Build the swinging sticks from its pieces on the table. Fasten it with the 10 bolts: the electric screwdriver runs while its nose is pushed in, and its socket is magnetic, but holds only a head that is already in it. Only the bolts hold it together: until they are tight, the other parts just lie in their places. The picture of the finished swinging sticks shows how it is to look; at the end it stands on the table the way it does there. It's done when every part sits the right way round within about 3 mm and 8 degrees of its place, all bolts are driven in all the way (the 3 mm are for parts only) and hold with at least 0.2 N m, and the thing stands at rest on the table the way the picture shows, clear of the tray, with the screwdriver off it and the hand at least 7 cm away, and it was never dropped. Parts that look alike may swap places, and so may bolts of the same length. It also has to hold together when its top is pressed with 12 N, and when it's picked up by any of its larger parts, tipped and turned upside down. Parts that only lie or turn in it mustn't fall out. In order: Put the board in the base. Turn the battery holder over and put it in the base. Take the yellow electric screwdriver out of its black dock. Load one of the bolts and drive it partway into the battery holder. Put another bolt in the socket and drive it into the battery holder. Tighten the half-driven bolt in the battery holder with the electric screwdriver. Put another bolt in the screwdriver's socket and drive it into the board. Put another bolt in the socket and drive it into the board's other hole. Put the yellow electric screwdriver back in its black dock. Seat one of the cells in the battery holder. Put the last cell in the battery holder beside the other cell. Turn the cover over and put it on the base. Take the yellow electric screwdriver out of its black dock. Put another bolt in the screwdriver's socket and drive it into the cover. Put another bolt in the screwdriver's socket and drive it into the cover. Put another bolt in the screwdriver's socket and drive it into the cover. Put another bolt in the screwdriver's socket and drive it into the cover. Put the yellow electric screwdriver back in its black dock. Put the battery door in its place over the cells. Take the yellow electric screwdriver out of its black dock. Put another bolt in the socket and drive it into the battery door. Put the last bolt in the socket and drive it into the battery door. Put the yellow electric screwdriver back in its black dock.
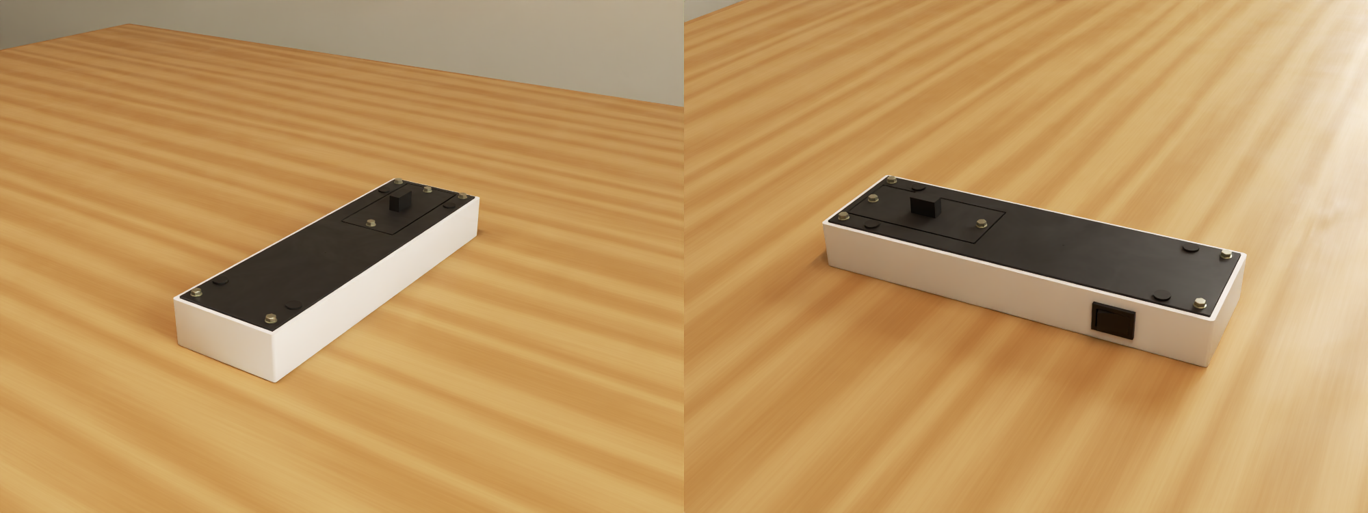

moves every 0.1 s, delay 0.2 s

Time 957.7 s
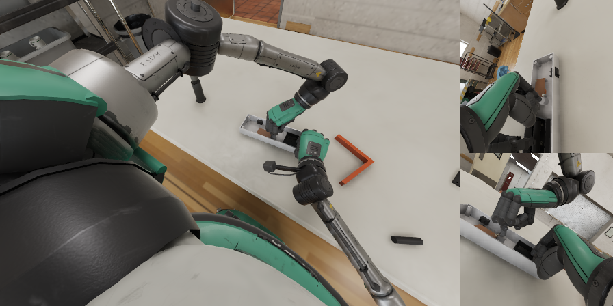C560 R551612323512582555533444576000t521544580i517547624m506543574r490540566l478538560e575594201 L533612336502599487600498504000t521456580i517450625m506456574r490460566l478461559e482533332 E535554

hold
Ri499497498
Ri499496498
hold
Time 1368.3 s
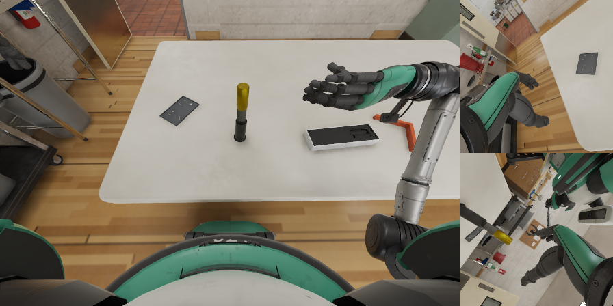C561 R550553327423506563437503423096t515488623i522606624m504607625r488607622l472604602e588592250 L396544318500600500519500402076t515499625i524408626m507407625r490460566l479461560e372534223 E500552

B499531500
B499527500
B500523500
B500519500
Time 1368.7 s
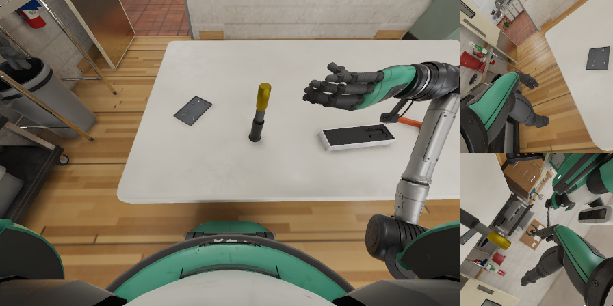C561 R551553322424506564436503423096t515488623i522606624m504607625r488607622l472604602e590591245 L397544315500600500517500402076t515499625i524408626m507407625r490460566l479461560e373533221 E500552

B500514500
B500510500
B500506500
hold
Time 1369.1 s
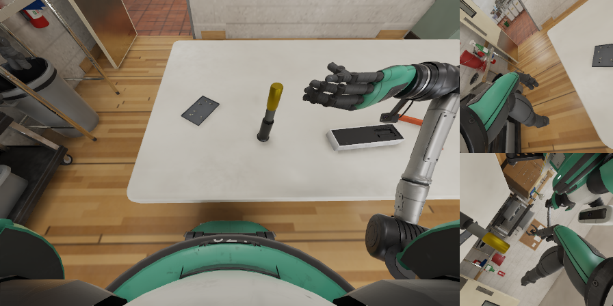C560 R545552324424506565435503424096t515488623i522606624m504607625r488607622l472604602e582590246 L391543318500600500516500401076t515499625i524408626m507407625r490460566l479461560e366532224 E500552

hold
hold
hold
hold
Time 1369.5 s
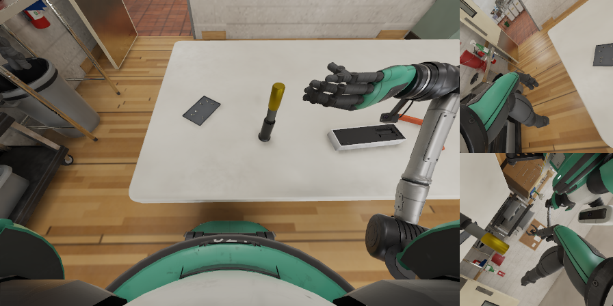C560 R546552324424506565435503424096t515488623i522606624m504607625r488607622l472604602e582590246 L392543318500600500516500401076t515499625i524408626m507407625r490460566l479461560e365532225 E500552

hold
hold
hold
hold
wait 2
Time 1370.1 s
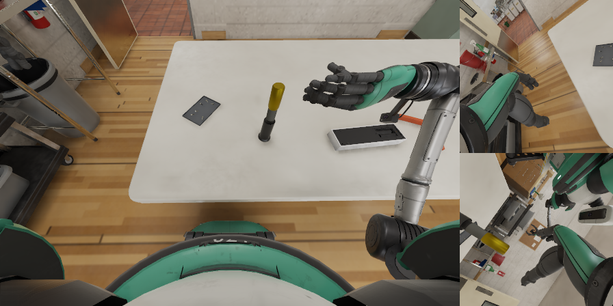C560 R545552324424506565435503424096t515488623i522606624m504607625r488607622l472604602e582590246 L392543318500600500516500401076t515499625i524408626m507407625r490460566l479461560e365532225 E500552

hold
R500501500
R500505500
R500512500
R500521500
R501529500
R501536500
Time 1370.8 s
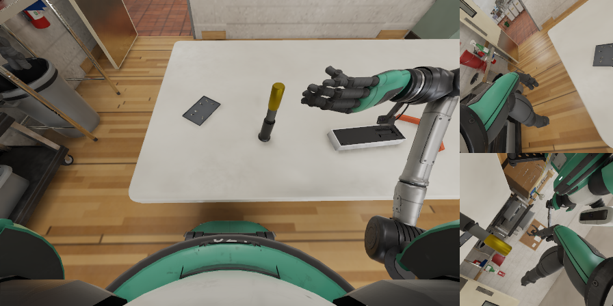C560 R545554324424506565435503424096t515488623i522606624m504607625r488607622l472604602e581591245 L392543318500600500516500401076t515499625i524408626m507407625r490460566l479461560e365532225 E500552

R501537500
R501534500500499499500
R500527500
R500519500500500499500
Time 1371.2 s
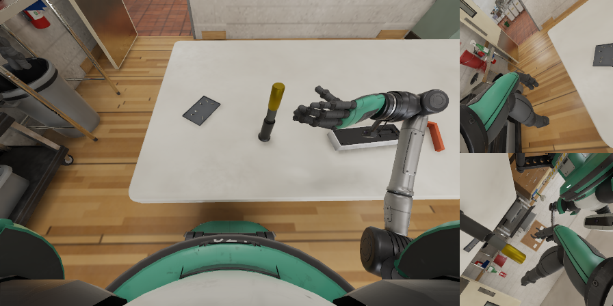C560 R546569324424505565435503424096t515488623i522606624m504607625r488607622l472604602e578593240 L392543318500600500516500401076t515499625i524408626m507407625r490460566l479461560e365532225 E500552

R500511500
hold
hold
hold
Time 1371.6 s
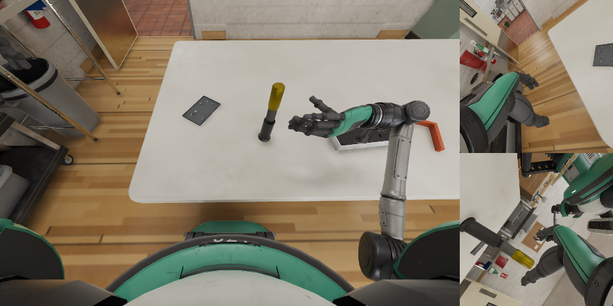C560 R546576324424506565435504424096t515488623i522606624m504607625r488607622l472604602e577594238 L392543318500600500516500401076t515499625i524408626m507407625r490460566l479461560e365532225 E500552

hold
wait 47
R497500502
R494500505
R488501509
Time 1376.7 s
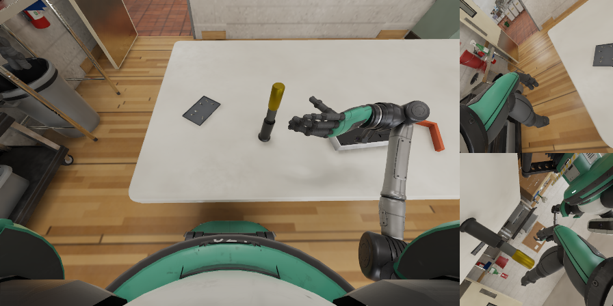C560 R546576324424506565435504424096t515488623i522606624m504607625r488607622l472604602e577594238 L392543318500600500516500401076t515499625i524408626m507407625r490460566l479461560e365532225 E500552

R484501513
R480501516
R478501518
R477501518
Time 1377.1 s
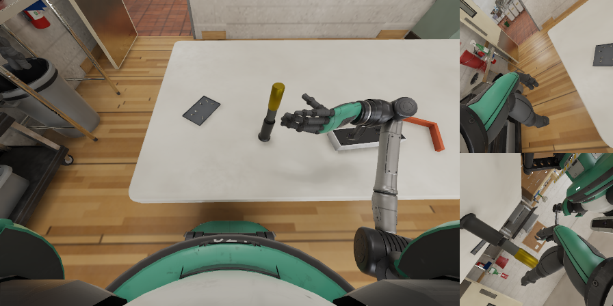C560 R541576329424506565435504424096t515488623i522606624m504607625r488607622l472604602e575594241 L392543318500600500516500401076t515499625i524408626m507407625r490460566l479461560e365532225 E500552

R477502519
R478502518
R479502517
R481502515
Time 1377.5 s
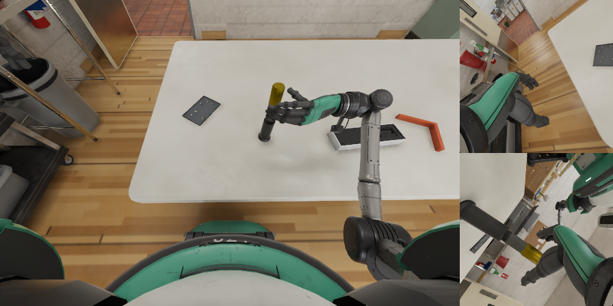C560 R532577337424506565435504424096t515488623i522606624m504607625r488607622l472604602e572594247 L392543318500600500516500401076t515499625i524408626m507407625r490460566l479461560e365532225 E500552

R484501513
R488501510
R491500507
R492500506
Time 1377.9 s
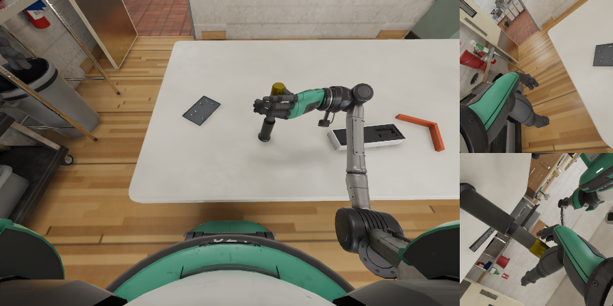C560 R524578343424506565435504424096t515488623i522606624m504607625r488607622l472604602e569594252 L392543318500600500516500401076t515499625i524408626m507407625r490460566l479461560e365532225 E500552

R493500505
R494500505
R496500504
R497500503
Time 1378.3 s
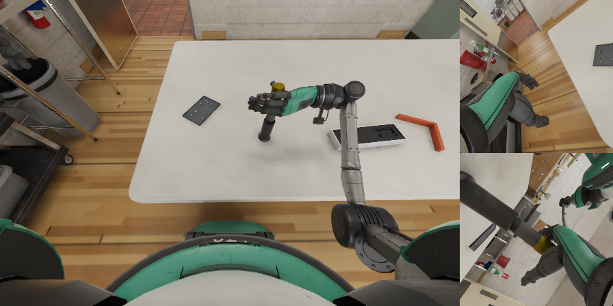C560 R521578345424506565435504424096t515488623i522606624m504607625r488607622l472604602e567593255 L392543318500600500516500401076t515499625i524408626m507407625r490460566l479461560e365532225 E500552

R498500501
hold
hold
hold
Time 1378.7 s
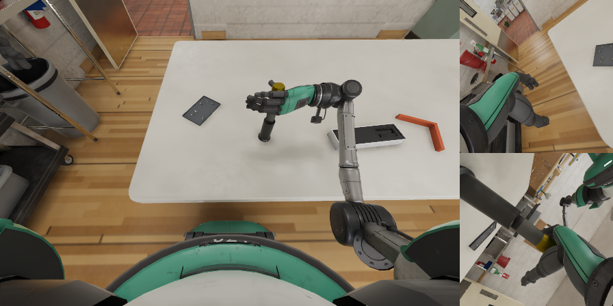C560 R520578346424506565435504424096t515488623i522606624m504607625r488607622l472604602e566593256 L392543318500600500516500401076t515499625i524408626m507407625r490460566l479461560e365532225 E500552

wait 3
Rt501502501i500494502m500498500
Rt507519504i500466500m500479499r500491502l500498501
Rt514549499i499437478m501445481r501459496l502477507
Rt514561488i499443447m501439454r502434468l505445497
Rt510556476i499474441m501460443r502443444l507435468
Rt506528480i500499465r502474444l505460446
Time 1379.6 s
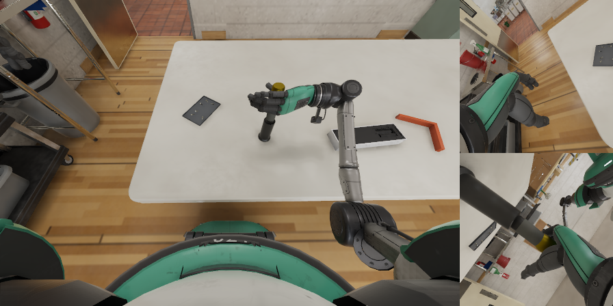C560 R520578346424506565435504424051t522508628i521568623m504580623r488592623l472598605e566593256 L392543318500600500516500401076t515499625i524408626m507407625r490460566l479461560e365532225 E500552

Rt503512490i500506486m500499483l500488457
Rt501505496i500505488m500502486l498505477
Rt501506496i500505487m500503486r500504486l499507480
Ri500506487m500504486r500505485l499507480
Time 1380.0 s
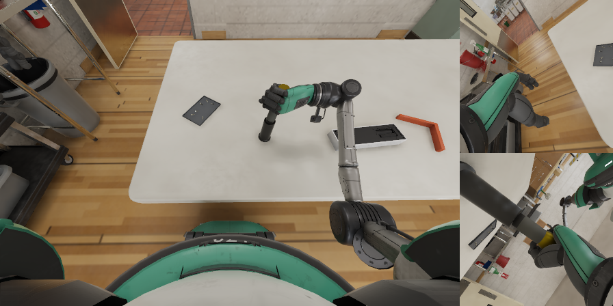C560 R520578347424505565435504424000t533558607i520537575m505538576r490534572l478534570e566593256 L392543318500600500516500401076t515499625i524408626m507407625r490460566l479461560e365532224 E500552

Rt501503498i500507486m500505487r500505484l500508480
R501499498499500499500t500503497i501509486m500506486r499507484l500508480
R500497498500500498500t500504497i501509485m500507485r499507483l500509480
R499493498500500497500m500508484r499509484l499509480
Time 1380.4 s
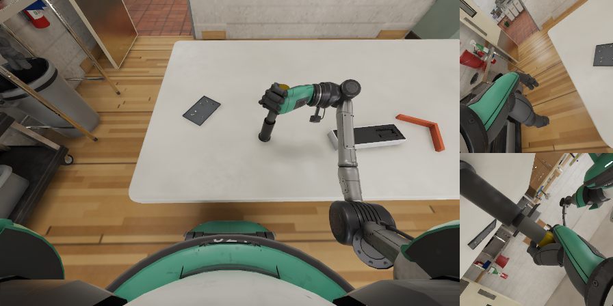C560 R520578347424505565436505424000t535560605i520536574m505537574r491534570l478533568e566593256 L392543318500600500516500401076t515499625i524408626m507407625r490460566l479461560e365532224 E500552

R498488499500501497500i500509485m500508484r499509482l500507481
R497482500501500497500i500509485m500509483r499510483
R497477501501500497500l500507480
R498472501i500509485m500509483r499510482
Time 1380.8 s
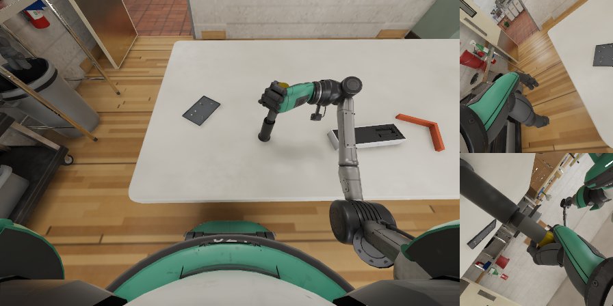C560 R519576346424506565436507424000t535561604i520536572m506536573r490533569l478533568e566593257 L392543318500600500516500401076t515499625i524408626m507407625r490460566l479461560e365532224 E500552

R499469501l500507479
R500468500m500509483r499510483
R500468499r499510482
R500468499l500508480
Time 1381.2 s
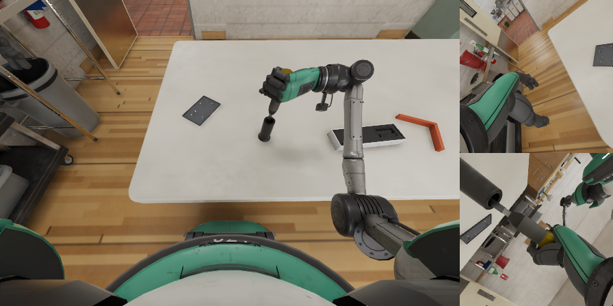C560 R518566347424507565436509424000t535561604i520535571m506535571r491532567l478532565e567590261 L392543318500600500516500401076t515499625i524408626m507407625r490460566l479461560e365532224 E500552

R499469500
R499473500
R500478500r500511483l500508480
R501484499i500510486m499510484
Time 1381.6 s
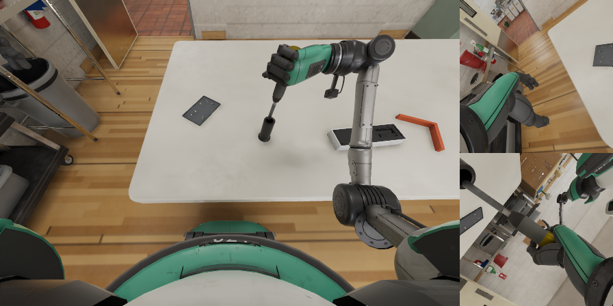C560 R518553347424507565436509424000t535561604i520535571m506534571r491531566l479531564e568587266 L392543318500600500516500401076t515499625i524408626m507407625r490460566l479461560e365532224 E500552

R501490499
R500495500
Rl501509480
hold
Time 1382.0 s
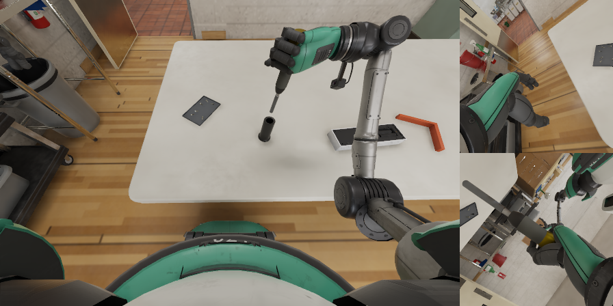C560 R518547347424507565436509424000t535561604i520535571m505534570r491531566l479531564e569585268 L392543318500600500516500401076t515499625i524408626m507407625r490460566l479461560e365532224 E500552

R500499499
hold
hold
hold
Ri500510487
Rr499511483
hold
hold
hold
Rm500510485l500508481
hold
hold
Rr499511482
Rl500508481
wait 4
Rl499508481
Rr499511483
hold
Ri500511487
Rm499511485
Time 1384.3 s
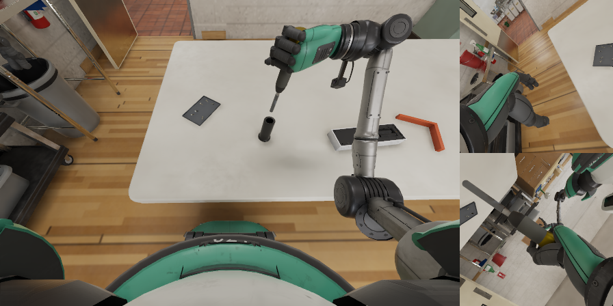C560 R518546347424507565436509424000t535561604i520535571m506534570r491531566l478530563e569585269 L392543318500600500516500401076t515499625i524408626m507407625r490460566l479461560e365532224 E500552

hold
hold
Ri500511488
hold
hold
hold
Rt499504498l500508481
hold
Rt498505497
Rt498506497m500511486
Rt499505497
Rt499503498
hold
hold
Rt500503499r499511484
hold
hold
hold
Rt499504497
Rt498505497
hold
Rt498506497
Rt499504498
Rt500503498m499510485
Ri501510487
hold
hold
Rt499503499
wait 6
Lt500501500m500501500
Lt500504500i498496500m499513497
Lt500508500i495491500m498536482
Lt500511499i493489498m499543463
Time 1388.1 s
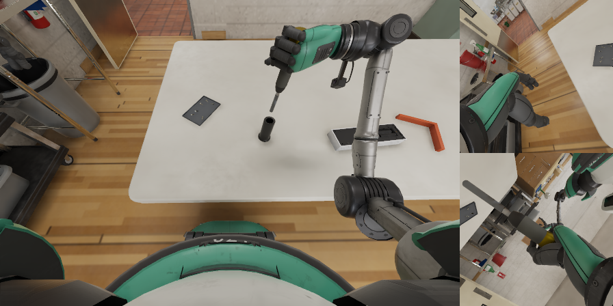C560 R518546347424507565436509424000t536561604i520535571m505534571r491531566l478530563e569585269 L392543318500600500516500401076t515499625i524408626m507407625r490460566l479461560e365532224 E500552

Lt501509499i494492498m501532454
hold
Lt500502499
hold
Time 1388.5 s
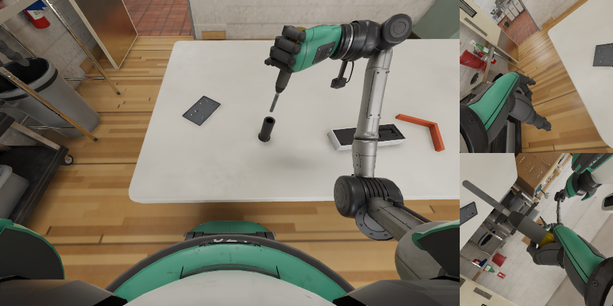C560 R518546347424507565436509424000t536561604i520535571m505534571r491531566l478530563e569585269 L392543318500600500516500401070t515510624i517398625m505453589r490460566l479461560e365532224 E500552

hold
hold
hold
hold
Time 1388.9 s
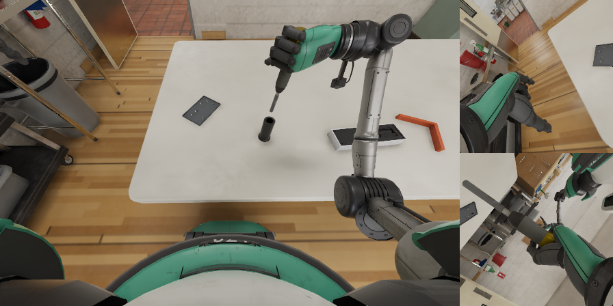C560 R518546347424507565436509424000t536561604i520535571m505534571r491531566l478530563e569585269 L392543318500600500516500401072t515512623i516395624m506456575r490460566l479461560e365532224 E500552

Rm500511486
R498495499
R495490498
R490481495
R485472493499499499500
R479463491i500511488
R476459491499499499500
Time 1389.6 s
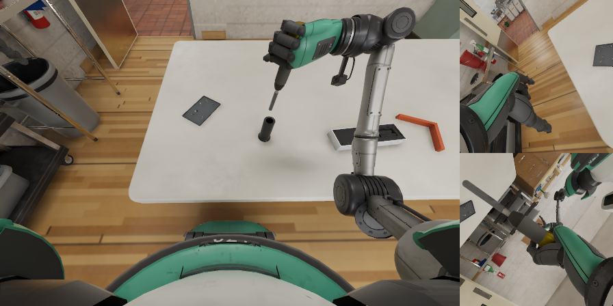C560 R516543346424507565436509424000t536561604i520535571m506534571r491531566l478530563e568584270 L392543318500600500516500401072t515512623i516395624m506456575r490460566l479461560e365532224 E500552

R474458489499499500500
R474459488499498500500
R473461488m500510485e500480519
R472462489t498505497
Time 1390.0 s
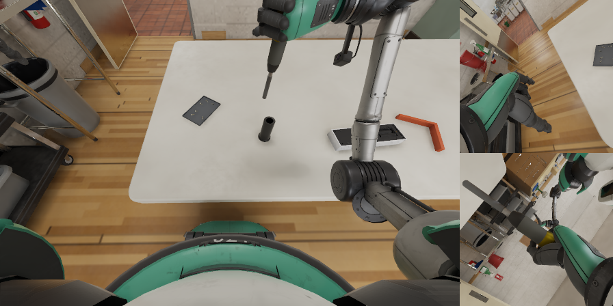C560 R508530344423508564437509423000t536561604i519535571m506534571r491531566l478530563e566579277 L392543318500600500516500401072t515512623i516395624m506456575r490460566l479461560e365532224 E500552

R470464489499499499500e497477519
R468465487499498499500t498506497e500474519
R466467486499498499500t498506497e500473518
R465469486499498500500t498506496e497474517
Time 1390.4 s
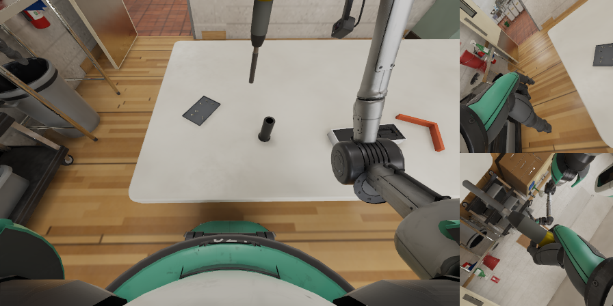C560 R497514339422509562438508422000t535562604i519535571m506534571r491531566l478530563e564570285 L392543318500600500516500401072t515512623i516395624m506456575r490460566l479461560e365532224 E500552

R463472485499498500500t498507496e495474515
R461476484499498500500t498508495e496474514
R463481484i501510487m499510485e497475512
R466487486499498499500t499508495e497478509
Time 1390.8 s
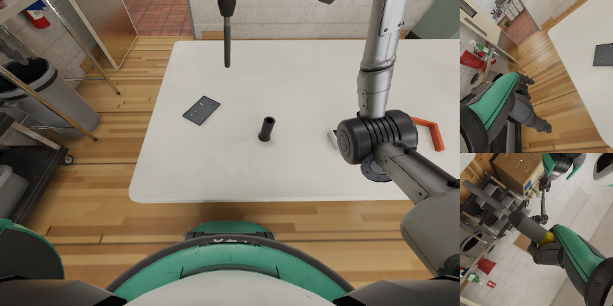C560 R480501334421511560441507420000t535563603i519535571m506534571r491531566l478530563e564559293 L392543318500600500516500401072t515512623i516395624m506456575r490460566l479461560e365532225 E500552

R474491489e499482506
R483495492t498509495e501488504
R492498496t498509494
hold
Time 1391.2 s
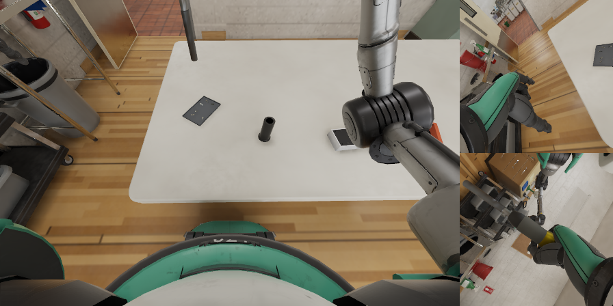C560 R467495329420512558442507419000t535563603i519535571m505534570r491531566l478530563e562550297 L392543318500600500516500401072t515512623i516395624m506456575r490460566l479461560e365532224 E500552

Rt498509494
hold
Rt498509494
Rt498510494m500511486
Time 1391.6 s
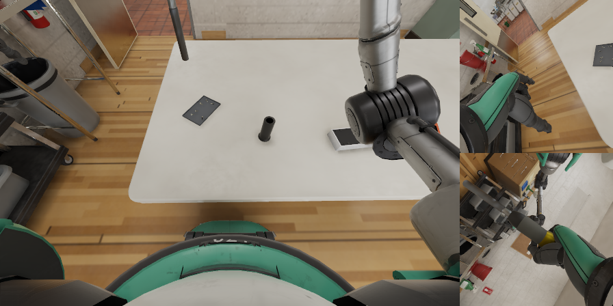C560 R464494327419511558442507419000t535564602i519535571m505534570r491531566l478530563e562548297 L392542318500600500516500401072t515512623i516395624m506456575r490460566l479461560e365532224 E500552

B500499499
B502494491
Rt497510493 B504484477
B506472460
B508462445
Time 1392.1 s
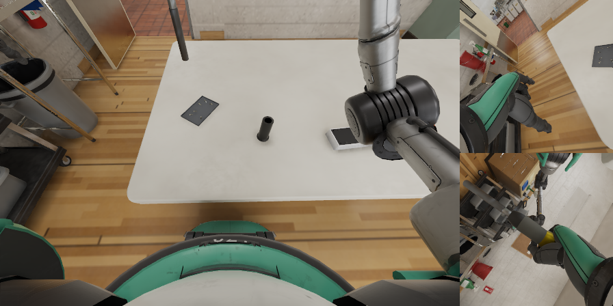C560 R464494327419512558442507419000t535564603i519535571m506534571r491531566l478530563e563549297 L392543318500600500516500401072t515512623i516395624m506456575r490460566l479461560e366532225 E500552

R508499501 B510454434
Rt498510493 B510449428
B510448426
Ri502509487m499511486 B509451429
